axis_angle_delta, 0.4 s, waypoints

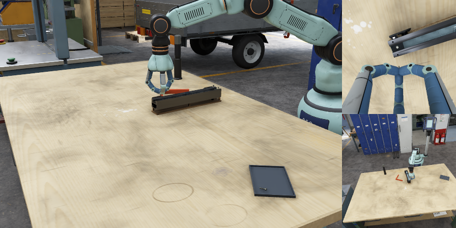R 604 -219 90, 1 1 -100, -71 71 0, 0, tips 0 -8 132, 7 4 132, -6 4 132. Base. Camera 1170 976 489, -43 -84 -34, -89 46 -1

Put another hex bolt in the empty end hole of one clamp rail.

position: 0.1 -0.8 -0.3; rotation: -0.08 -0.06 1.00 5.0; thumb: 0.0 0.3 -0.2; index: -0.3 -0.2 -0.2; middle: 0.1 -0.1 0.0
base: 0.0 0.0 0.0
